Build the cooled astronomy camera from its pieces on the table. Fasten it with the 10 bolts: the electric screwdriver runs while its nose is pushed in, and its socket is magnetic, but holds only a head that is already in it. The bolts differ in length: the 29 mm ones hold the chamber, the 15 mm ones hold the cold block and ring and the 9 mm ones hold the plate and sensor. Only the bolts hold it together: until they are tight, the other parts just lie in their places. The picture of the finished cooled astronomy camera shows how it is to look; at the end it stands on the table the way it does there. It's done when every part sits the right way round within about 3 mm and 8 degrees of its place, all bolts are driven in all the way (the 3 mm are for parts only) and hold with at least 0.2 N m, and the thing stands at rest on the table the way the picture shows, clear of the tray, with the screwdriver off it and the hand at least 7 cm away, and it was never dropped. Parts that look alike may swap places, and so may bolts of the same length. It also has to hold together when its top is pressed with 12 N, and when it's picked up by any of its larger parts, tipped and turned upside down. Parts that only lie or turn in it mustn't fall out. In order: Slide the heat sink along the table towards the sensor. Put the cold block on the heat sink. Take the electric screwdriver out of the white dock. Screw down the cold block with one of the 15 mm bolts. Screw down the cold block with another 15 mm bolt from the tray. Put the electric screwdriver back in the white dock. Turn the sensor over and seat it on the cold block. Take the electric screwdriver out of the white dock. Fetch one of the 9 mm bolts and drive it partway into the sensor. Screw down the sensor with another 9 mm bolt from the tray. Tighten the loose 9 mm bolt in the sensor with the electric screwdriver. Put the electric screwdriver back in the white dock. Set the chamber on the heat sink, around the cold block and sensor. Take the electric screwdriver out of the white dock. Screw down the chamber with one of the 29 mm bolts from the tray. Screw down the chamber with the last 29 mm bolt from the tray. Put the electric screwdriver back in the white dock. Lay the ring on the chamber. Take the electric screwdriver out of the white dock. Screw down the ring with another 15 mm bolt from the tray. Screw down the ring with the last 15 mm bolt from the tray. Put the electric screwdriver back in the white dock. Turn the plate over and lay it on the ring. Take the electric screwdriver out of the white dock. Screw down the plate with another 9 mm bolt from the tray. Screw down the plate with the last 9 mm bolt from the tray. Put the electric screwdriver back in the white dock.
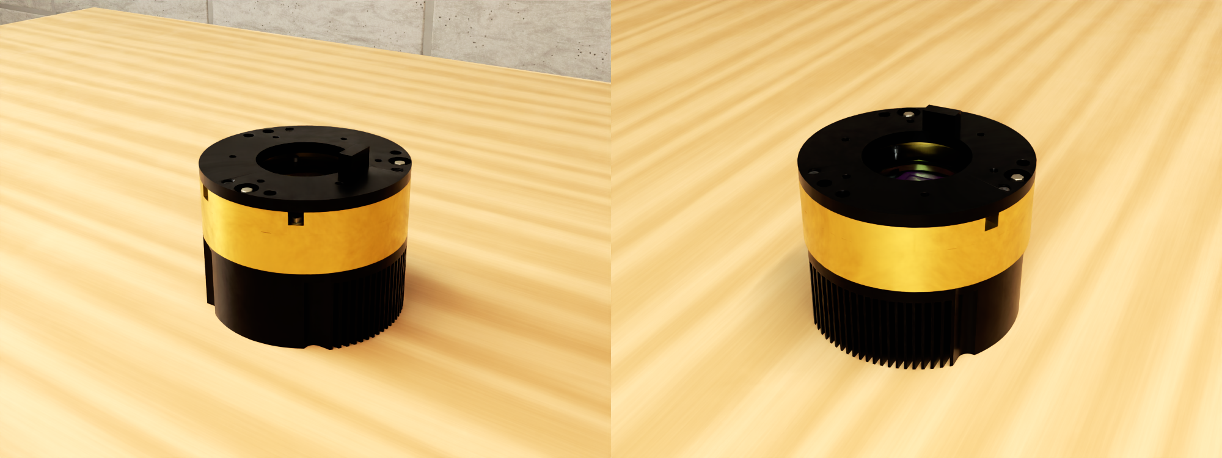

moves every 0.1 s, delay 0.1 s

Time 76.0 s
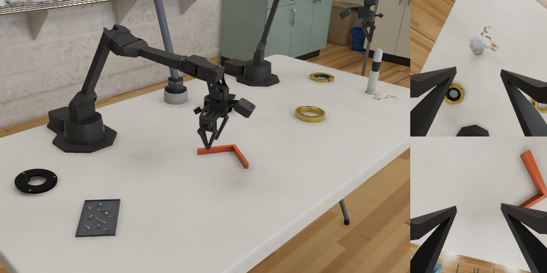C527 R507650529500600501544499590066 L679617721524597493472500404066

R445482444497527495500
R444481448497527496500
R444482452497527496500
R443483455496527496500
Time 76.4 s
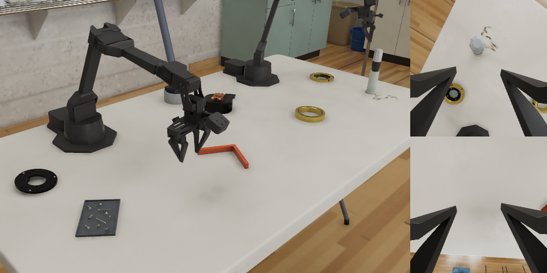C527 R491651512501600501568499574066 L679617721524597493471500404066

R440484458496527496500
R437484460496528496500
R434484464496528497500
R433484468496528497500
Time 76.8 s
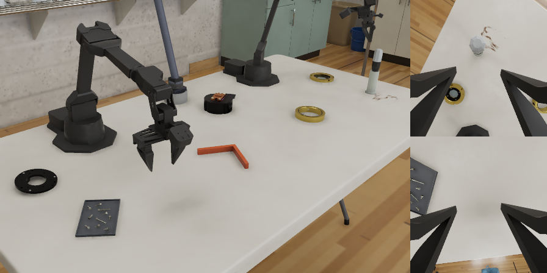C527 R472652499501600500586499551066 L679617721524597493471500404066

R431485473496528497500
R431486477495527497500
R434487482495525498500
R443487486495522498500
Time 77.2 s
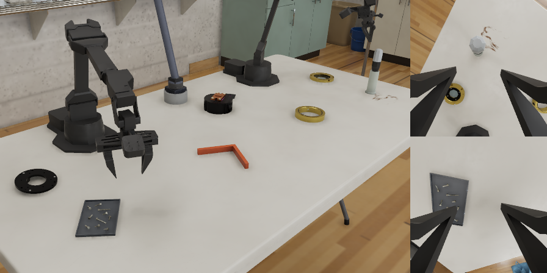C527 R452652490501600500597499523066 L679617721524597493471500404066

R457486490496517498500
R471486494496511498500
hold
hold
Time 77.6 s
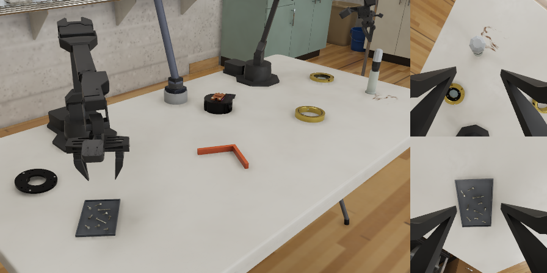C527 R436653487501600500600499504066 L679617721524597493471500404066

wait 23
L497482500
hold
hold
hold
L498484500499501495494
L503496501501505500500
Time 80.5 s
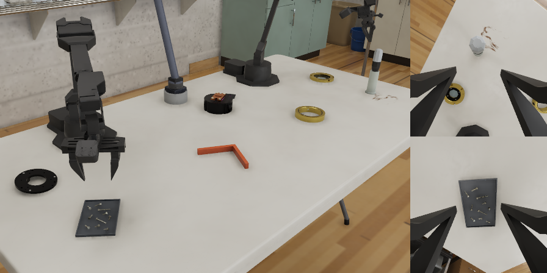C527 R435654487501600500600499502066 L679617720524597493472500404066

L509512501503510507500
L513525503505515513504
L516533505506517516500
L514527506506515513500
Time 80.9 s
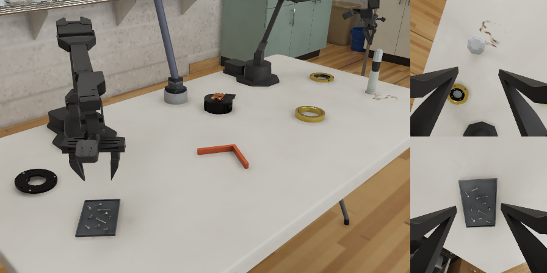C527 R435654487501600500600499502066 L681622721515599494461501408060

L512519506504511509500
L508509504502507505500
L505502503501503502500
hold
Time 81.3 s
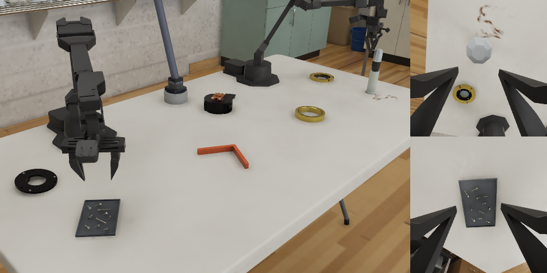C527 R435654487501600500600499502066 L684630722503600498449500414060

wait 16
R500484497
hold
hold
hold
L502494500
L506497498500500498500
L510501494
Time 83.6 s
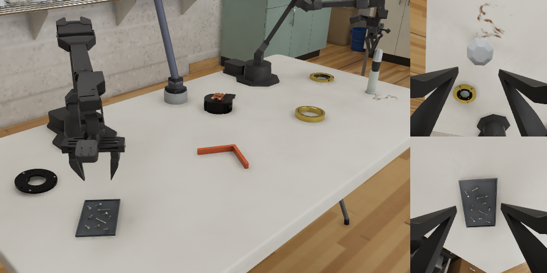C527 R435654487501600500600499502066 L685631722502600498449499414060

L514506492
L515510490
L516513490499500498500
L515514490
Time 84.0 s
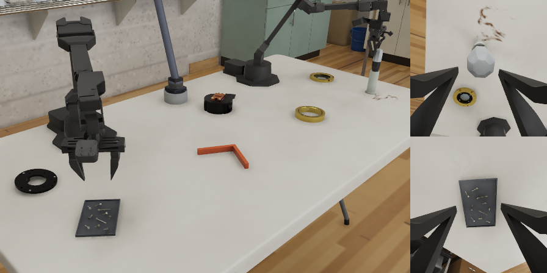C527 R435653487501600500600499502066 L688634721502600498449500414060

L512514491499500498500
L507513492500500499500
L504508494
L502504496
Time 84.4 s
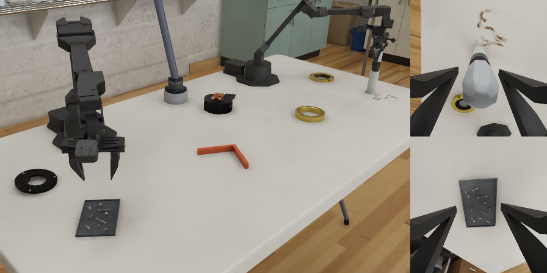C527 R435653487501600500600499502066 L691640719501600499449499414060

hold
hold
hold
hold
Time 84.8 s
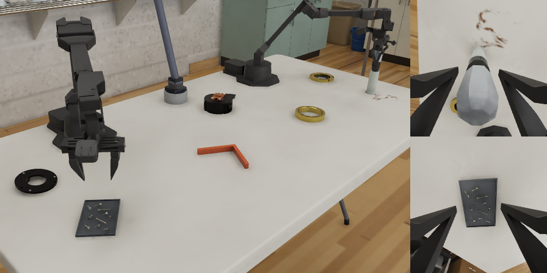C527 R435653487501600500600499502066 L691642718501600499449500414060

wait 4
L501495499
L502492500
L503489501
L503488501
hold
hold
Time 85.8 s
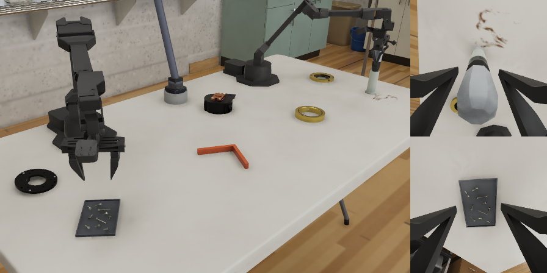C527 R435653487501600500600499502066 L691642718501600499449499414060

hold
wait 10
L502493501499500498460
L502493501499500498460
L502493501499500498460
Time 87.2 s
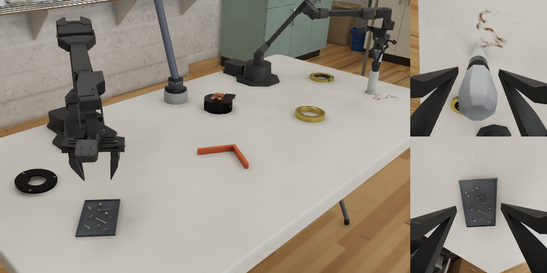C527 R435653487501600499600499502066 L691641718501600499449499414057

L502493501500500498460
L502493501500500498461
hold
hold
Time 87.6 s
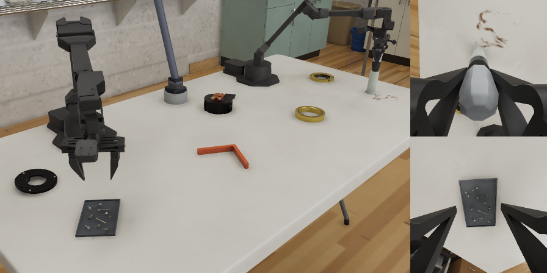C527 R434653487501600499600499502066 L691641718501600499449499414033

hold
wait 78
R501486498496503499464
R500487499496512498500
R498489499496523498500
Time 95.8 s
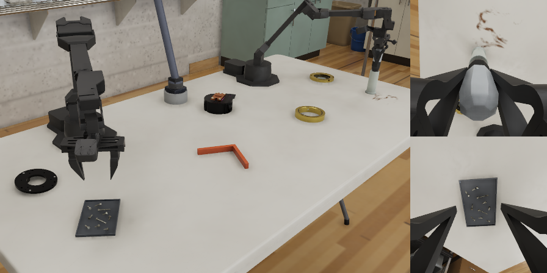C527 R434653487501600499600499501066 L691641718501600499449500414033

R497492501497536497500
R495494502497546497500
R495496503497553497500
R494499504497555497500
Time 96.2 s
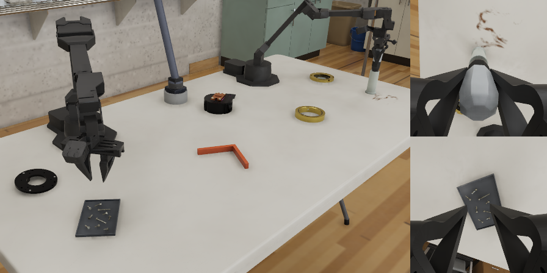C527 R434655488502600499595498468031 L691641718501600499449500414033

R494509504499552498500
R494518504500546499500
R495521503501535500500
R496523502501524500500
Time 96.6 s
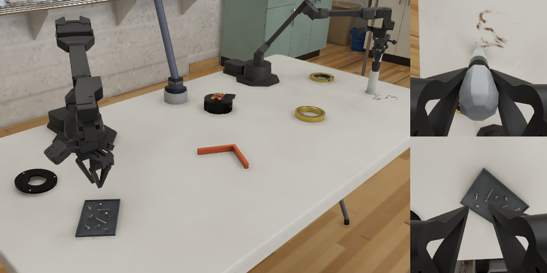C527 R432660489502600500561499420030 L691641718501600499449500414033

R498521500500513500500
R499516499
hold
R499504499
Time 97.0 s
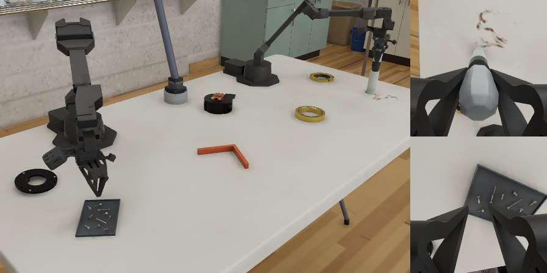C527 R431667490501600500543500410030 L691641718501600499449500414033

hold
hold
hold
hold
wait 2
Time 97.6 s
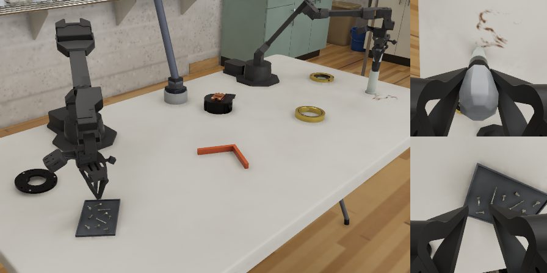C527 R431668490501600500543500410030 L691641718501600499449500414033

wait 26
R500500498499501500480
R500504498
R500508498
R499512498
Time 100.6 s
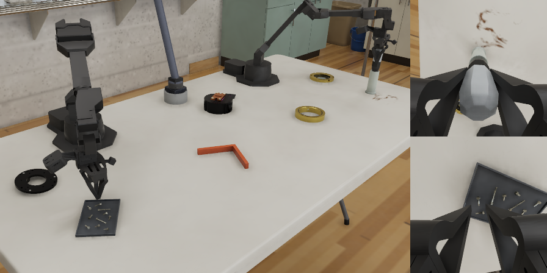C527 R431669490501600500542499409017 L691641718501600499449500414033

R499513498499501500500
R499512498
R499508498
hold
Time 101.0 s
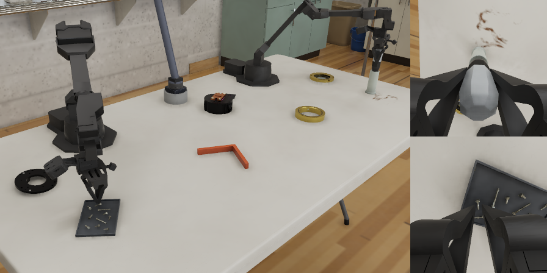C527 R431673490501600500542499409010 L691641718501600499449500414033

hold
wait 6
R499499499
R499501499
R499503500
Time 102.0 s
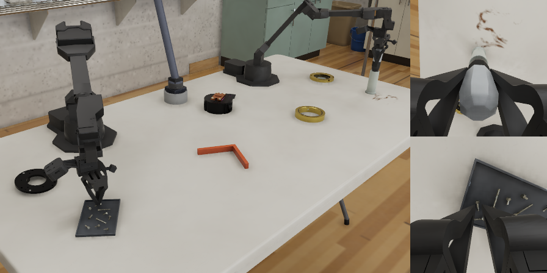C527 R431674490501600500542499409010 L691641718501600499449500414033

R499504500
R498504500
R499503499
hold
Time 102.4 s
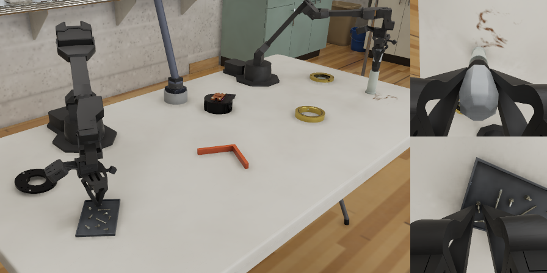C527 R431676490501600500542499409010 L691641718501600499449500414033

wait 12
R500496498
R501491497498500499500
R502488496497500499500
R502487496
R502487496497500499490
hold
hold
hold
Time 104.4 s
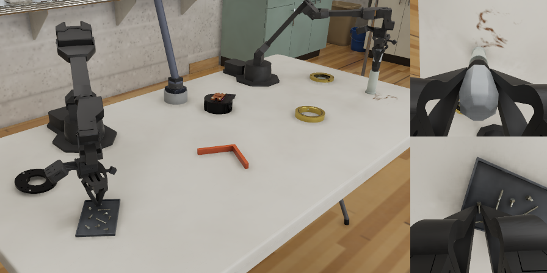C527 R431676490501600500542500409003 L691641718501600499449500414033

hold
hold
hold
hold
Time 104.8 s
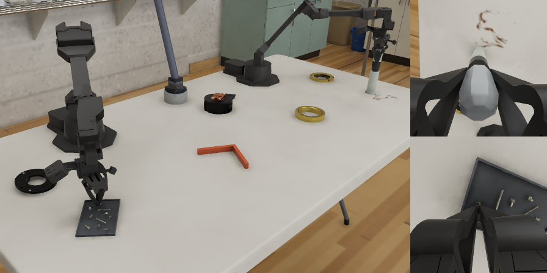C527 R431676490501600500542500409002 L691641718501600499449500414033

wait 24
R502487495 L502492501
R503478493496500498500 L502485501
R505468492495500498500 L503477502499499497500
R511460492494500497500 L503465502
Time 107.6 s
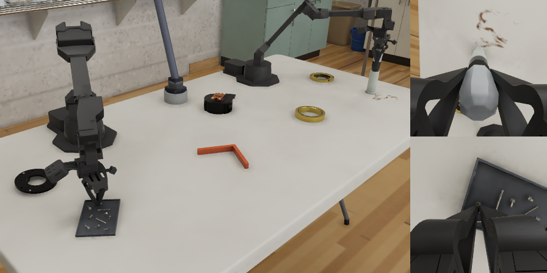C527 R431676490501600501542500409002 L691641718500600499449499414033

R518457494494499496500 L501455501499499495500
R533467501496498494500 L498439501498500493500
R547480507499497492500 L494425500497501490500
R561485511499496490500 L490421500497501488500
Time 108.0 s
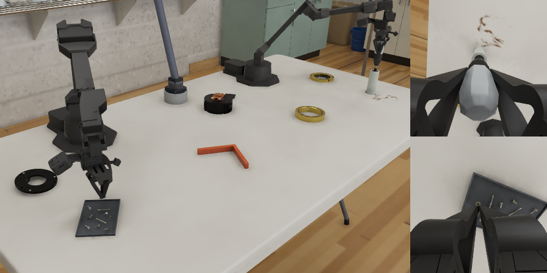C527 R436670491504600500542499409002 L691630719503600498449500414033

R570486513498495489500 L487427498497502489500
R571487515499495489500 L487442492497505491500
R569489516499495488500 L487456484497508493500
R568491520500495488500 L484461471496513492500
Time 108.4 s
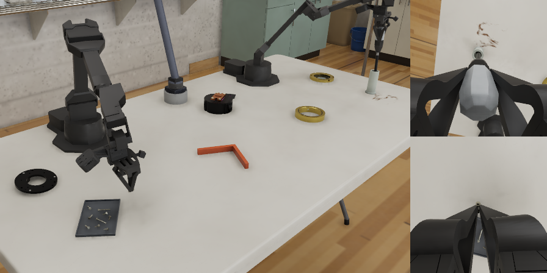C527 R456667496514599502546495412002 L689616718508600497447502415033

R568492525500495488500 L480461459495518491500
R570490531501495488500 L476463450494522490500
R570488535502495488500 L473464445493525490500
R569486538503495488500 L469467444493526490500
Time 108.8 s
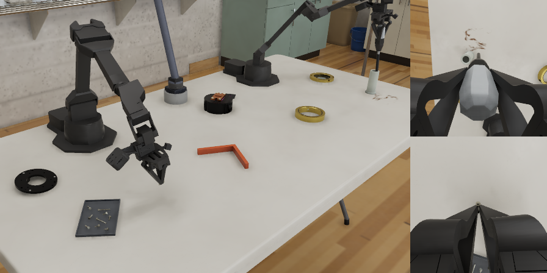C527 R475666505525597505550491414002 L685613705510599492433501426033

R568486541503495489500 L465470443492526491500
R566488544504495489500 L461472444492526491500
R564489547504495489500 L459472447492526491500
R561488549505495489500 L457470450492526491500
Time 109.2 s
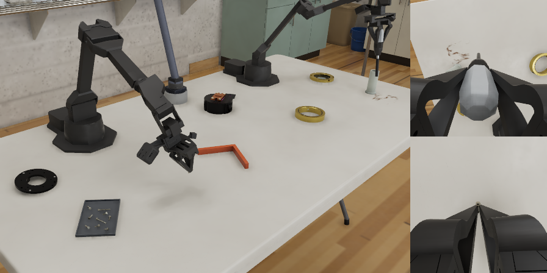C527 R495664518534593512554491416002 L677613687510598485415500448033

R558486551505495489500 L456469452492525491500
R555485553506495490500 L453468453491525492500
R552485555506496490500 L451468453491525492500
R550485557507496490500 L449470454490525492500
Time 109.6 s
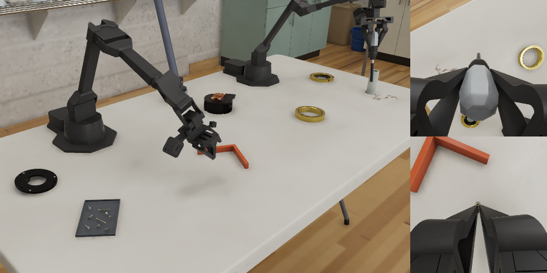C527 R511662535542589520557491419002 L665612671508597478404501473033

R548485560507496491500 L447471455490524492500
R545485562508495491500 L444473456490525492500
R542484564508495492500 L440474457489525493500
R539484566509495492500 L438475460489525493500
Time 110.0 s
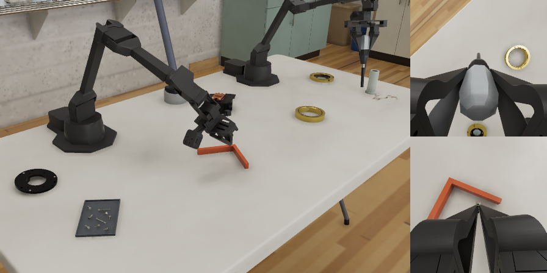C527 R524660553547583530561494421002 L651612656504596471400504499033

R537483568509496492500 L438474464489524493500
R533483567509496493500 L438474468489524493500
R529482564509496493500 L437473471488523494500
R525481564509496494500 L437473474488523494500
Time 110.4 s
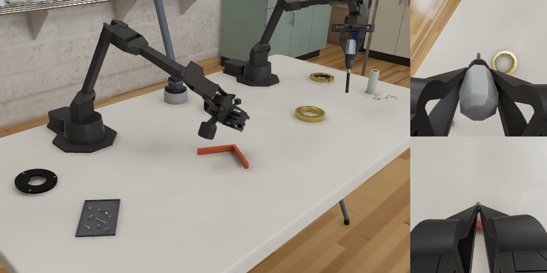C527 R534657574550577540564498423002 L634613644498594465403507525033

R523480566509496494500 L436473477488522495500
R520471568508496493500 L436473479488522495500
R517463567507496491500 L435474482488522495500
R510464558506497493500 L435474485487522495500
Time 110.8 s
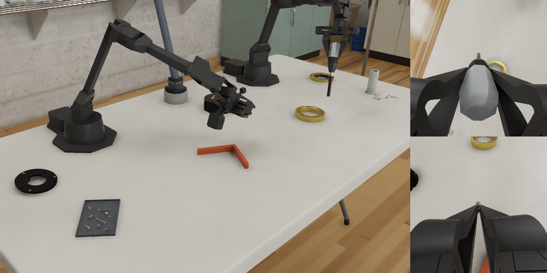C527 R540653594551570549568503426002 L616614635491591460412512547033

R504468547 L435474488487522496500
R501469533 L434474491487522496500
R501470522 L433474493487521497500
R500472513 L433475496487521497500
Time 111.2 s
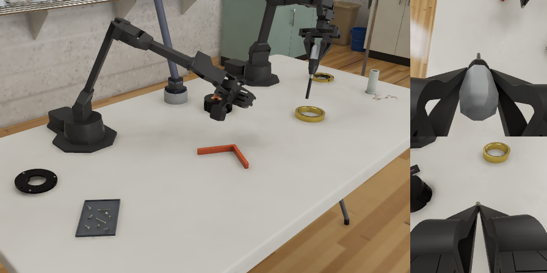C527 R541651608550568554569505428002 L597615630483589457426518565033

L434475499486521497500
L434476502486521497500
L434476505486520498500
L434476506486520498500
